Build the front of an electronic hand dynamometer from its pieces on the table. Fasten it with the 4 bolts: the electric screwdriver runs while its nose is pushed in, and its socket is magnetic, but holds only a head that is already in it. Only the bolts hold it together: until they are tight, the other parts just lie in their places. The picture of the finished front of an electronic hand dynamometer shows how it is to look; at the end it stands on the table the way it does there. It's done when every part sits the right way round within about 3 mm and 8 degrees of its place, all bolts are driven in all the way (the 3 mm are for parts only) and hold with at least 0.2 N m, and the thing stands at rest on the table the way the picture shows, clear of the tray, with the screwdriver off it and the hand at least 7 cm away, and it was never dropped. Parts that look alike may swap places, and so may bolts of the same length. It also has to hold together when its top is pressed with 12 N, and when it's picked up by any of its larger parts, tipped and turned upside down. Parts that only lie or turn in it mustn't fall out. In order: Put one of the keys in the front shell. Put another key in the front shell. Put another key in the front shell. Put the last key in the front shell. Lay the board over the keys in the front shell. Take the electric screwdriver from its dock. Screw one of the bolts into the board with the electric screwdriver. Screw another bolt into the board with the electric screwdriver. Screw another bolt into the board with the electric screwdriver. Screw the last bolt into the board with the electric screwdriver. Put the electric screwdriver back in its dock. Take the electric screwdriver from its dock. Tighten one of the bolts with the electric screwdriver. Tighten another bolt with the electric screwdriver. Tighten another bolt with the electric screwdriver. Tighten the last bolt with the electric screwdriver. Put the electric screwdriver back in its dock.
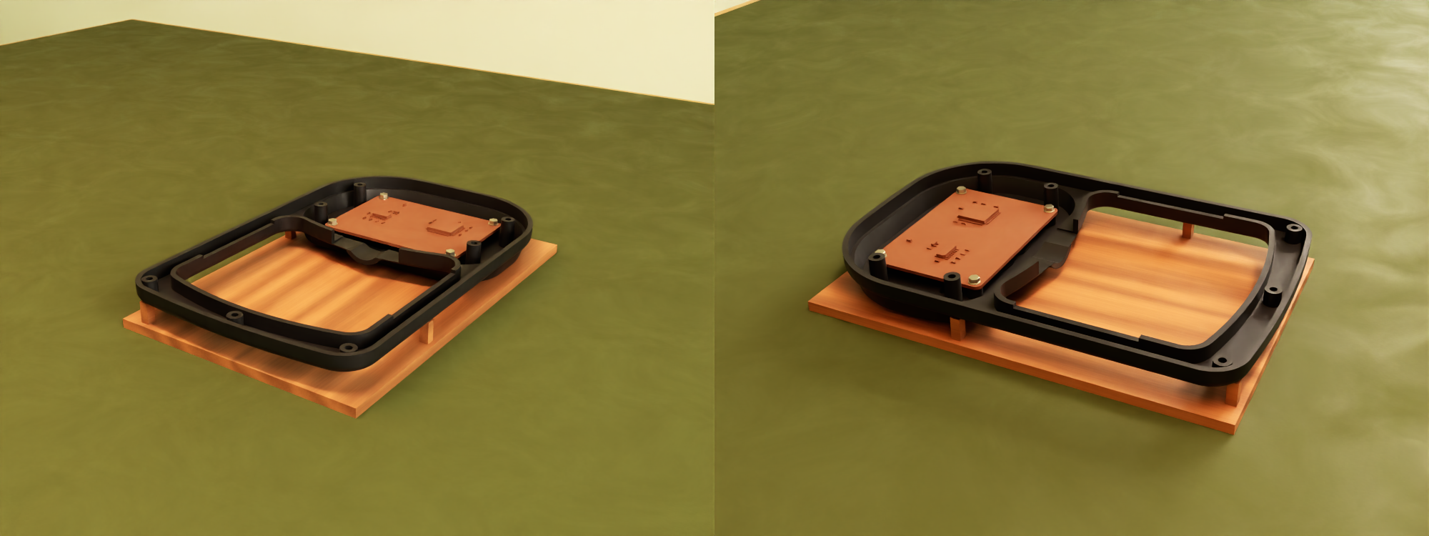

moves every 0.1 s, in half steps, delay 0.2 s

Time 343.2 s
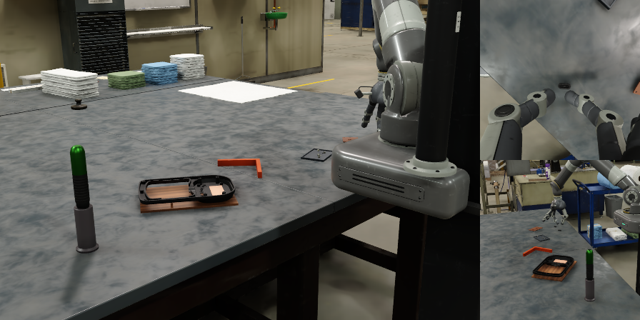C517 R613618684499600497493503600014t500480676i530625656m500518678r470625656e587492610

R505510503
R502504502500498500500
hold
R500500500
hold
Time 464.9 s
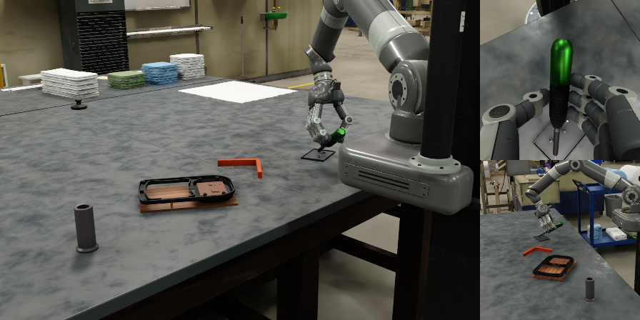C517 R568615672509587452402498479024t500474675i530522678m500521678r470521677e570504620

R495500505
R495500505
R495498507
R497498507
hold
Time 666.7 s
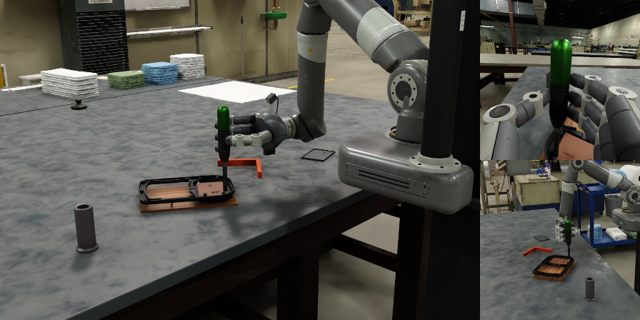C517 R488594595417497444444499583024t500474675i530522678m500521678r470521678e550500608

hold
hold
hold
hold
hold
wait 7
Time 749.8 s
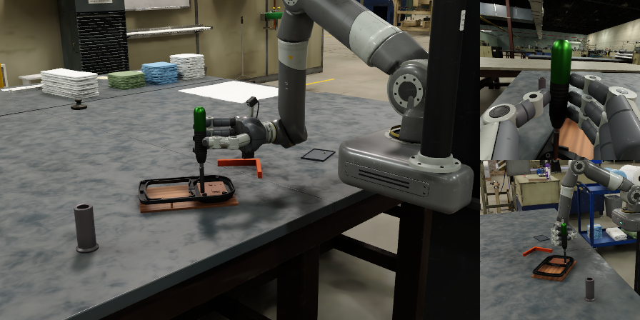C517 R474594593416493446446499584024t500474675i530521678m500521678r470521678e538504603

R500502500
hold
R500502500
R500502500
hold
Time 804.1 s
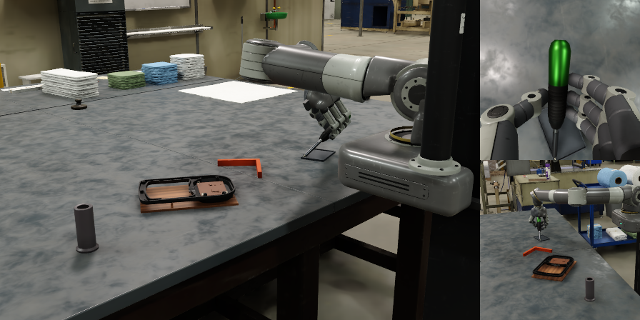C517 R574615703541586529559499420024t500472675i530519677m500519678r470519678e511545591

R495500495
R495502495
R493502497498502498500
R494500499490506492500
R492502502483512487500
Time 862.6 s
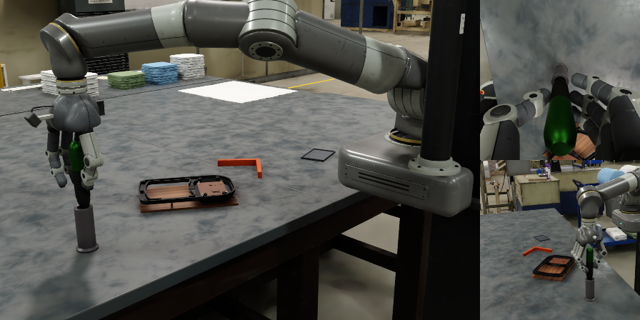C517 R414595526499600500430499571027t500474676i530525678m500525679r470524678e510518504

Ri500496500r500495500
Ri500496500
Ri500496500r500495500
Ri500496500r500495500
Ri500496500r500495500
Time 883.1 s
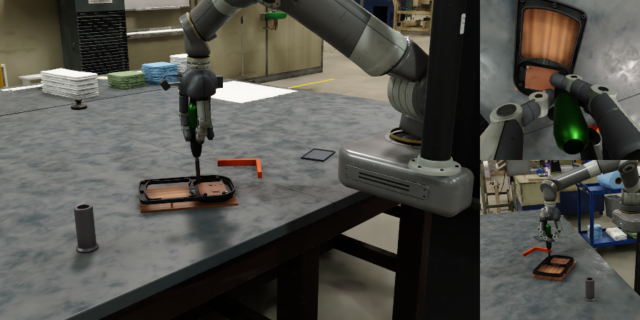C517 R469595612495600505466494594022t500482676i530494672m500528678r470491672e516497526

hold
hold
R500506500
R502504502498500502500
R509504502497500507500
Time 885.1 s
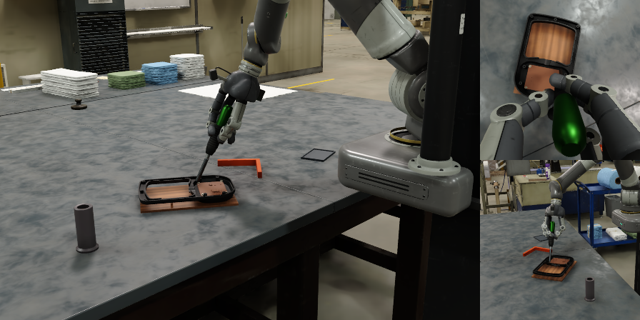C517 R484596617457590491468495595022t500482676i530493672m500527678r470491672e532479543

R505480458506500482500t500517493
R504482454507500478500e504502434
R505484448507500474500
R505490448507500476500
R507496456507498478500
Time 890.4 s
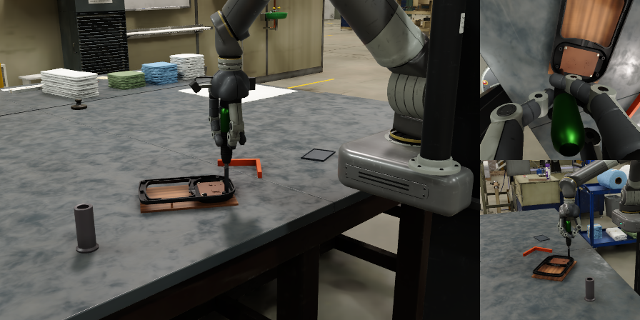C517 R490594593497600502466497594022t500482676i530493672m500527678r470491672e533484512

R500508500
R498508500
hold
hold
R502506500
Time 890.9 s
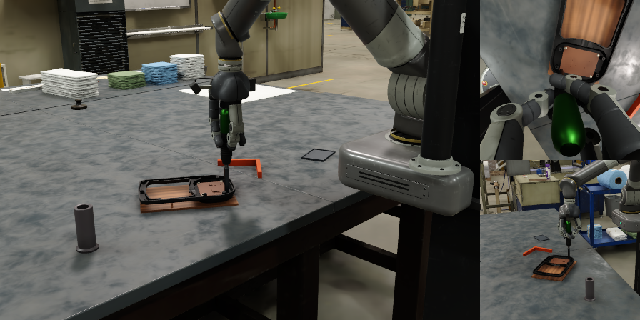C517 R490594593496600502466497594022t500482676i530493672m500527678r470491672e532484512

R502508500
R502508500
R502508502500500498500
R500508502
hold
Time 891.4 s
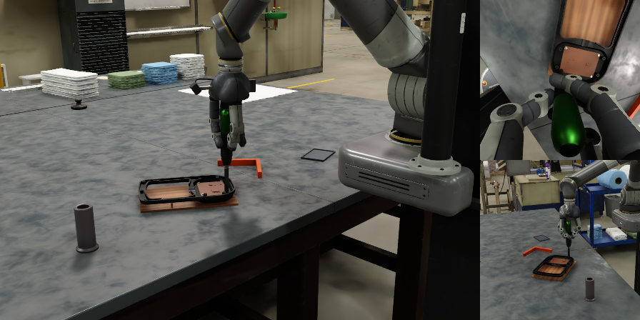C517 R491595593496600502466497594022t500482676i530493672m500527678r470491672e532484512

hold
R500508500
hold
hold
R502506498
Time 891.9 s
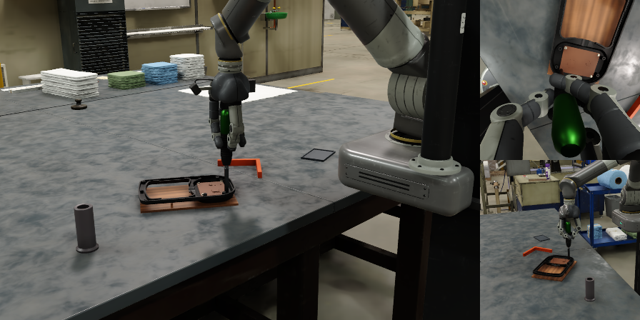C517 R490595593497600502466497594022t500482676i530493672m500527678r470491672e532484512

hold
hold
Ri500504502
Ri500502502
hold
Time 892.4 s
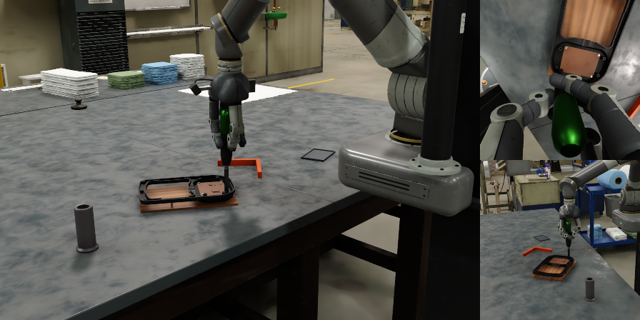C517 R490595593497600502466497594021t500482676i530493672m500527678r470491672e532484512

hold
Ri500502501
hold
hold
hold
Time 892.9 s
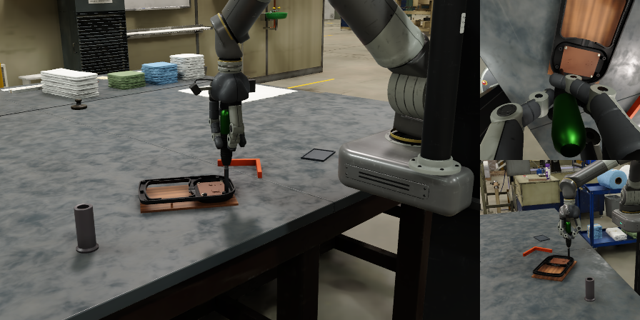C517 R490595593497600502466497594021t500482676i530493673m500527678r470491672e532484512

hold
hold
hold
hold
hold
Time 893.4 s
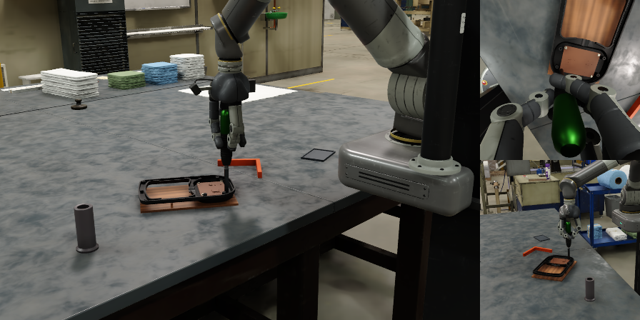C517 R490595593497600502466497594021t500482676i530493672m500527678r470491672e532484512

hold
hold
hold
hold
hold
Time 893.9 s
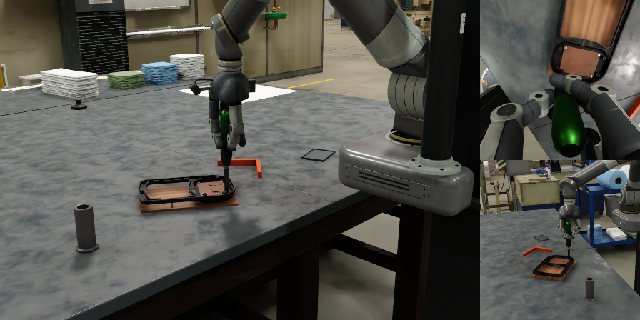C517 R490595593497600502466497594021t500482676i530493672m500527678r470491672e532484512

hold
hold
hold
hold
hold
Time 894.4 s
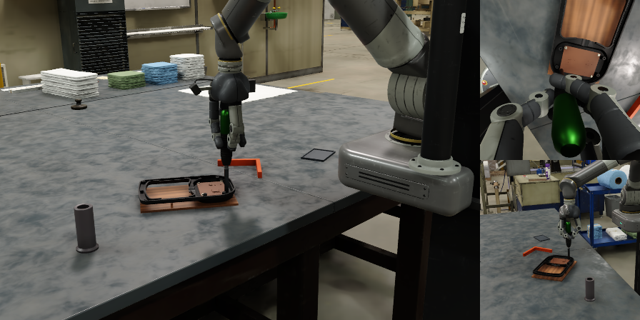C517 R490595593497600502466497594021t500482676i530493672m500527678r470491672e532484512

hold
hold
hold
hold
hold
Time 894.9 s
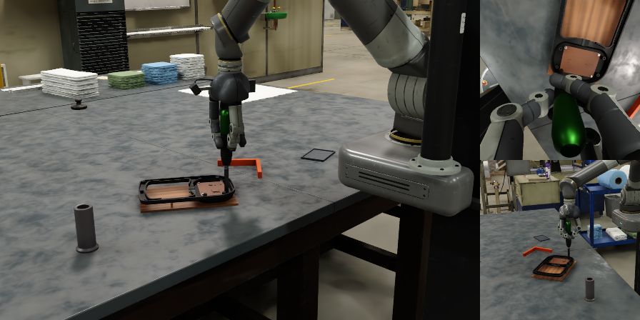C517 R490595593497600502466497594021t500482676i530493672m500527678r470491672e532484512

hold
hold
hold
hold
hold
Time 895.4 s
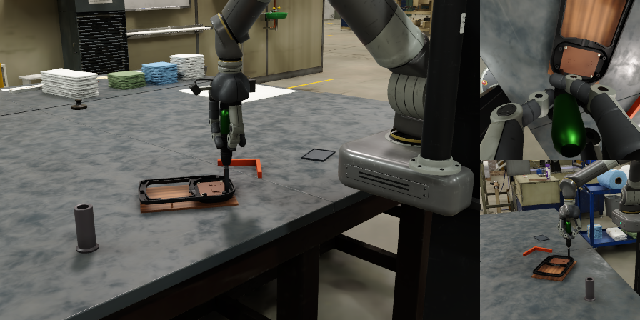C517 R490595593497600502466497594021t500482676i530493672m500527678r470491672e532484512

hold
hold
hold
hold
hold
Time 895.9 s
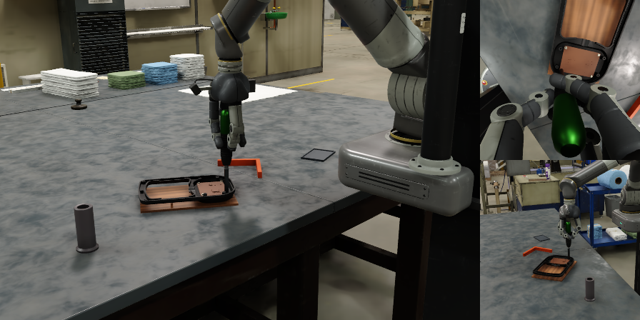C517 R490595593497600502466497594021t500482676i530493672m500527678r470491672e532484512

hold
hold
hold
hold
hold
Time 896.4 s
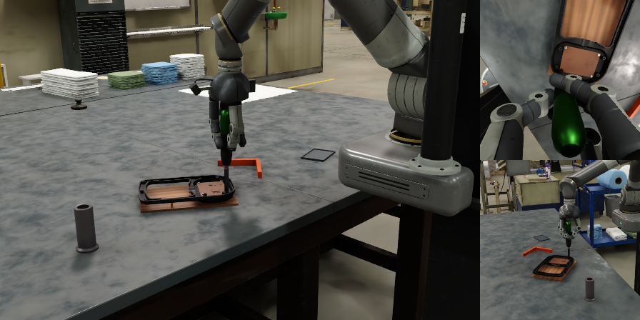C517 R490595593497600502466497594021t500482676i530493672m500527678r470491672e532484512

hold
hold
hold
hold
hold
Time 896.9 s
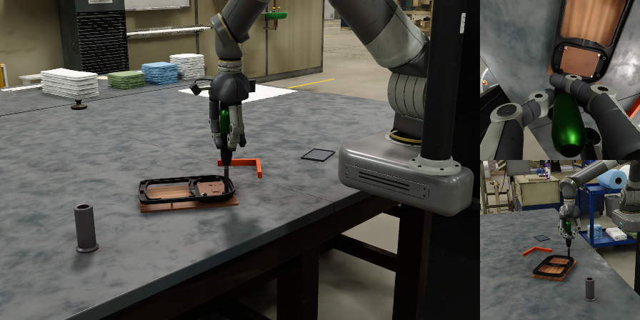C517 R490595593497600502466497594021t500482676i530493672m500527678r470491672e532484512

hold
hold
R498504500
R494502499501500496500
R489502496504500489500
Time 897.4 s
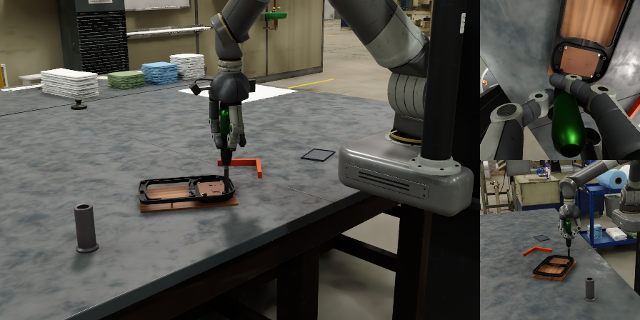C517 R490595593497600502466497594021t500482676i530493672m500527678r470491672e532484512

R480502492505500485500i500501501
R473502489506500482500
R468504486507500478500
R464506485509500474500
R462508486509500474500
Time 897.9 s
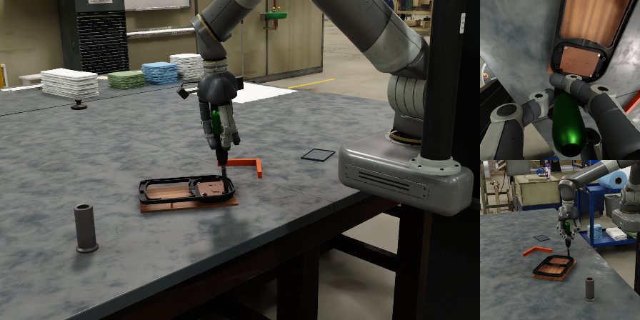C517 R486594592510599507466497594021t500482676i530493673m500527678r470491672e527490508

R464510487509500474500
R469510490507500478500
R476508491506500482500
R485502495503500487500i500501500
R489496496503500493500
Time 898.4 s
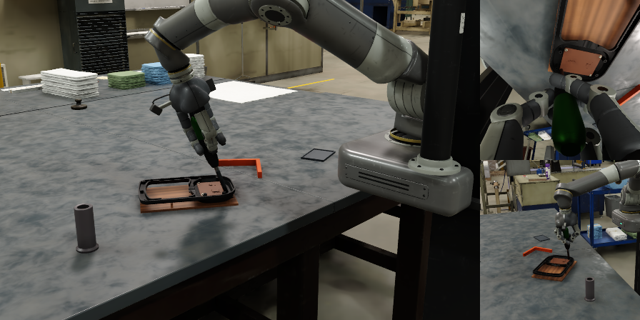C517 R477596589532593515465497594021t500482676i530493673m500527678r470491672e517503507

R496490501
R500484502499498504500e504494499
R501480504496498509500i500502501
R503478505493500516500
R506478511492500520500
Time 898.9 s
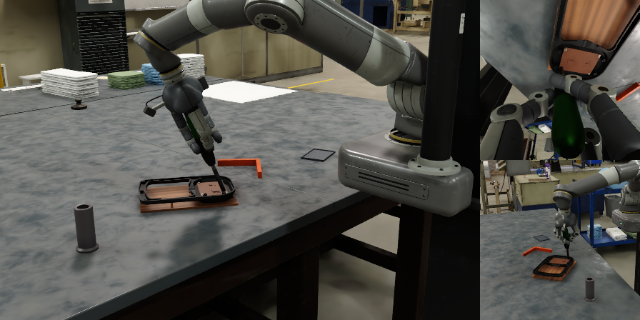C517 R475594588535592516465497593021t500482676i530493672m500527678r470491672e515507507

R507480513491500524500
R505486513490500529500
R507490513490500529500
R509494512491500526500
R506498511493500522500
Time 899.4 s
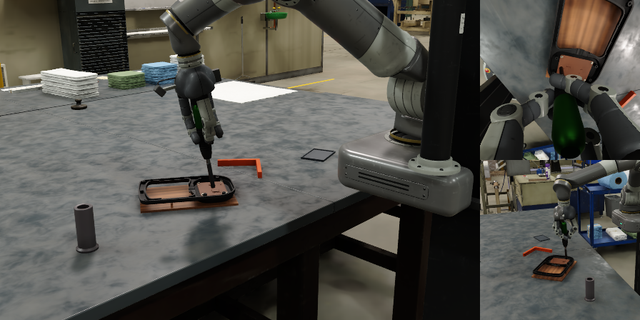C517 R476590591514599508465498594021t500482676i530493672m500527678r470491672e522495509

R504502507495500515500
R503504505498500511500
R503504503499502506500
R502502502
R500502500500500500500
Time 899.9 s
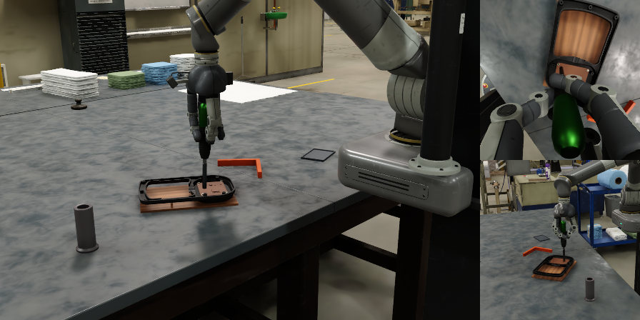C517 R477590593498600503466497594021t500482676i530493672m500527678r470491672e528487513

hold
hold
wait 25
R500498498
R499498494500500498500i500502502
R496500491502500498500
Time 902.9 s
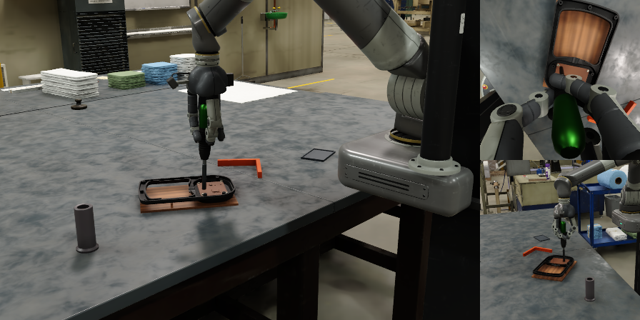C517 R477591593497600502466497594021t500482676i530493672m500527678r470491672e528487513

R491502488503500495500
R491502488i500502501e491516486
R492504492502500498500
R497504497
R500504498
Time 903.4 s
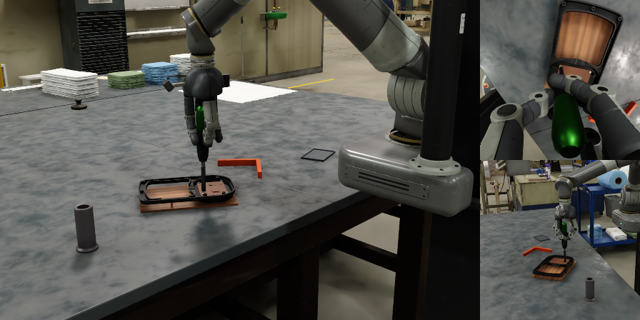C517 R475592591500600504466497594021t500482676i530493673m500527678r470491672e526490511

R500506500
R500506502
R502506502
R502510500
R500508500
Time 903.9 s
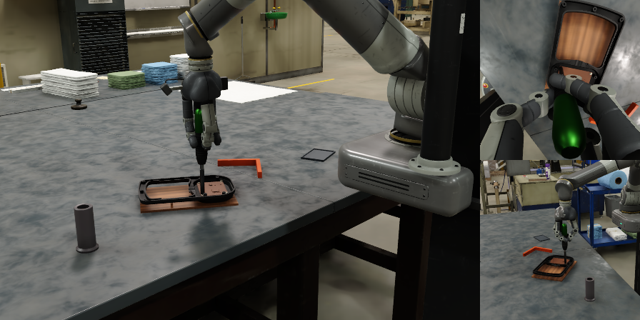C517 R475593590501600504466496594021t500482676i530493672m500527678r470491672e525491510

hold
R500506500
R500506498
R500508498
hold
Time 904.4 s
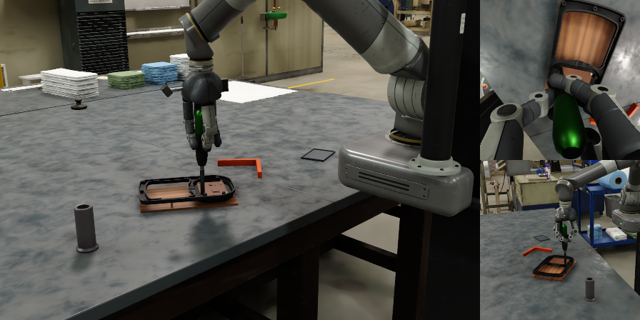C517 R475594590500600504466496594021t500482676i530493672m500527678r470491672e525491510

R502508500
hold
hold
hold
R500508500
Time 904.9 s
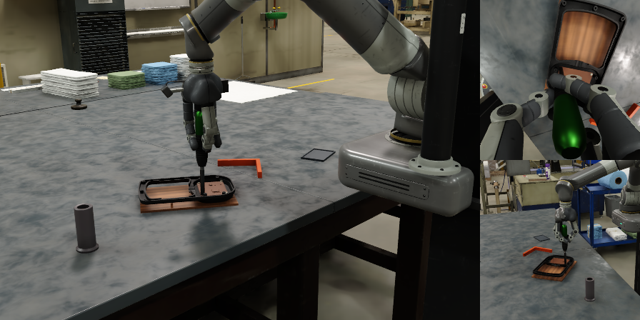C517 R475595590500600504466496594021t500482676i530493672m500527678r470491672e525492510

hold
R500508498
hold
hold
hold
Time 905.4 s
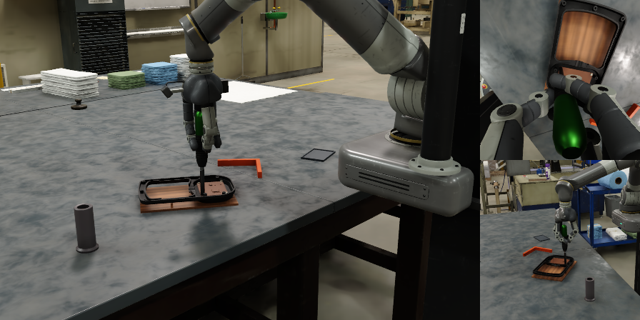C517 R475595590500600504466496594021t500482676i530493672m500527678r470491672e525492510

hold
Rm500471489
hold
hold
hold
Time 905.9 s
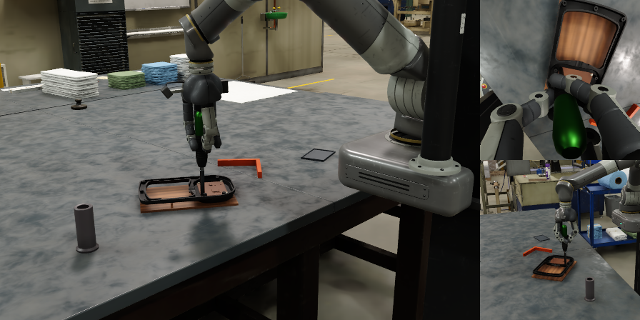C517 R475595590500600504466496594021t500482676i530493672m500527678r470491672e525492510

hold
hold
hold
hold
hold
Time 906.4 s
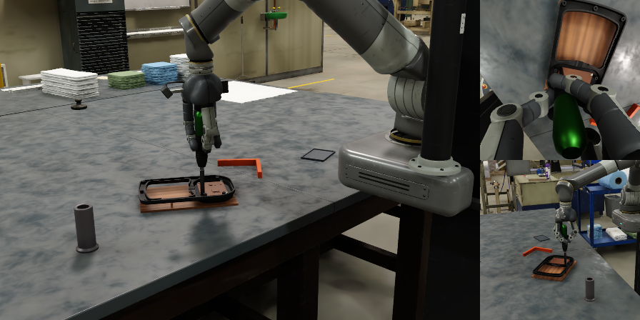C517 R475595590500600504466496594021t500482676i530493672m500527678r470491672e525492510

hold
hold
hold
hold
hold
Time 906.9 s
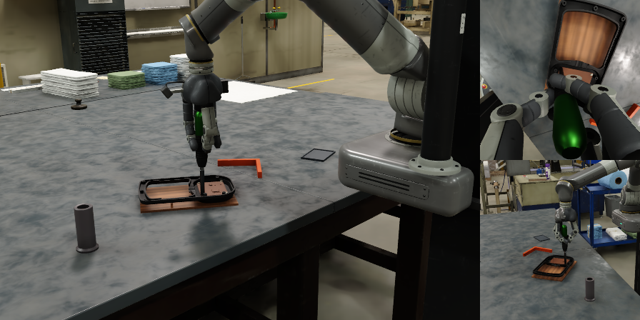C517 R475595590500600504466496594021t500482676i530493672m500527678r470491672e525492510

hold
hold
hold
hold
hold
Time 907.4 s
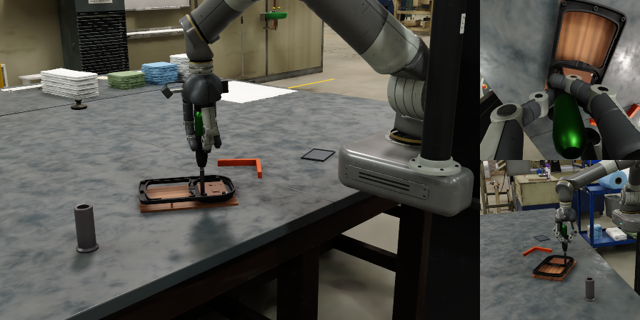C517 R475595590500600504466496594021t500482676i530493672m500527678r470491672e525492510

hold
Ri500501501
hold
hold
hold
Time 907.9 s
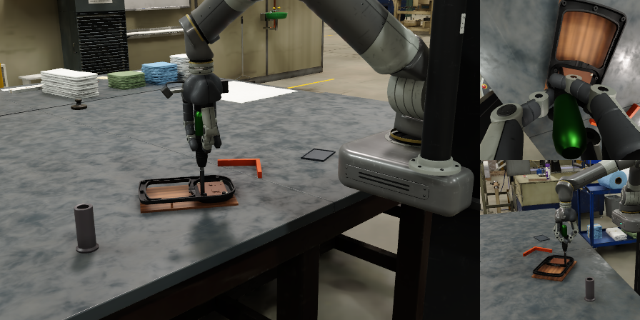C517 R475595590500600504466496594021t500482676i530493672m500527678r470491672e525492510

hold
hold
hold
hold
hold
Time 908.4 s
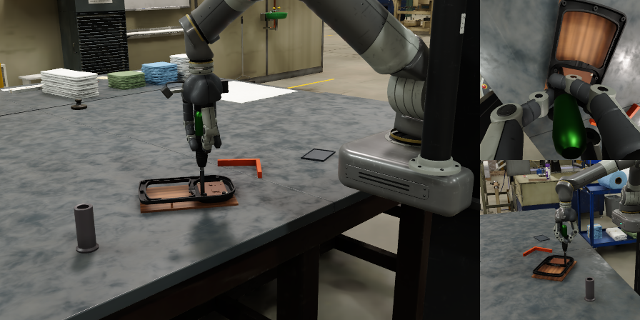C517 R475595590500600504466496594021t500482676i530493672m500527678r470491672e525492510

hold
hold
hold
hold
hold
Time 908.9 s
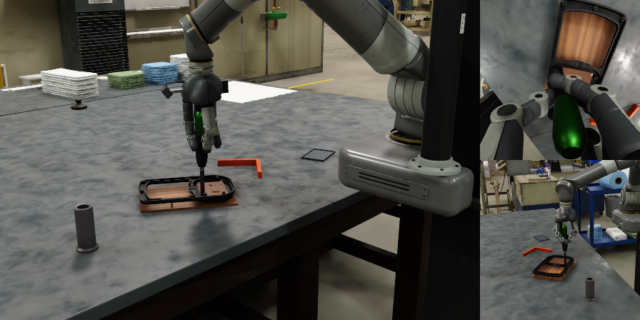C517 R475595590500600504466496594021t500482676i530493672m500527678r470491672e525492510

hold
hold
hold
hold
hold
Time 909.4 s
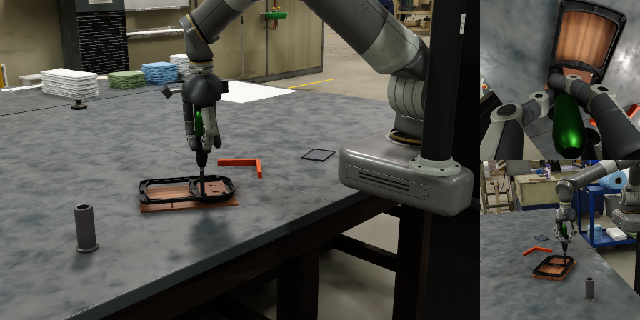C517 R475595590500600504466496594021t500482676i530493672m500527678r470491672e525492510

hold
hold
hold
hold
hold
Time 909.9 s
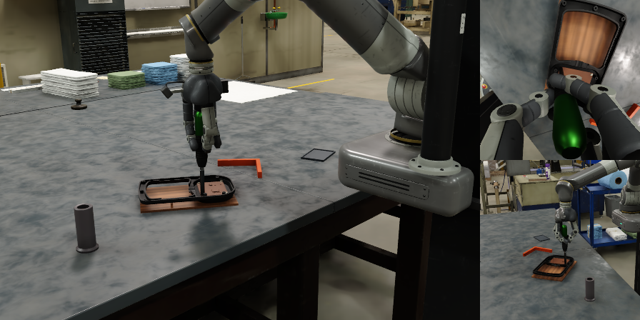C517 R475595590500600504466496594021t500482676i530493672m500527678r470491672e525492510

hold
hold
hold
hold
hold
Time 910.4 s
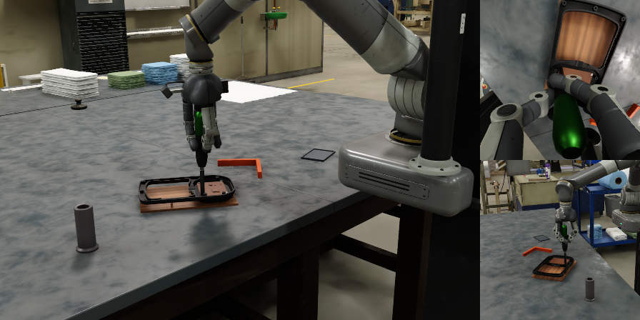C517 R475595590500600504466496594021t500482676i530493672m500527678r470491672e525492510

hold
R500504500
hold
R504504501498500500500
R511502502497500505500
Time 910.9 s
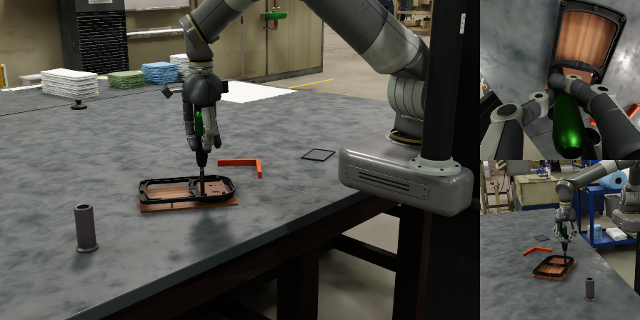C517 R475595590500600504466496594021t500482676i530493672m500527678r470491672e525492510

R517502504496500511500
R522502506493500516500
R529504510492500520500
R534508515491500524500
R538512514491500526500
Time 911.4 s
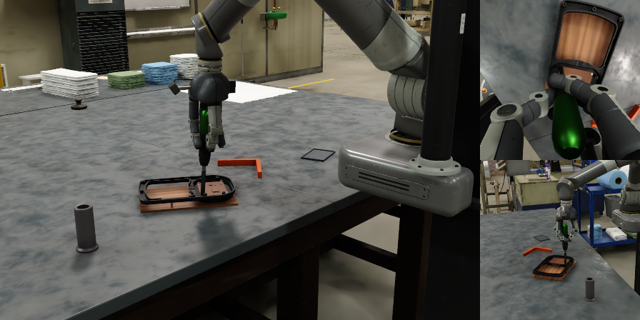C517 R478594591493600501467497594021t500482676i530493672m500527678r470491672e529487512

R537514512491500526500e535460548
R533514509491498524500
R526510509492498520500
R518506506495500515500
R511500504496502509500
